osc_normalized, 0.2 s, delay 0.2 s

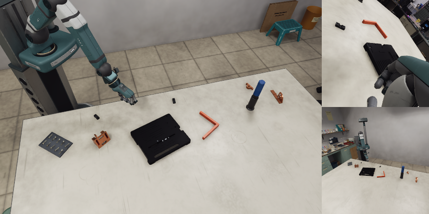R 610 -3 84, 1 -2 -100, 100 0 1, 10, tips 18 29 106, 18 64 108, 7 43 75. Base. Camera 1159 -664 1047, -30 57 -76, 88 47 0

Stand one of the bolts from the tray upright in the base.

[-0.059, -0.259, -0.001, -0.008, 0.009, -0.103, 0.80, 0.000, 0.000, 0.000, 0.000, 0.000, 0.000, 0.000, 0.000, 0.000, 0.000, 0.000, 0.000]
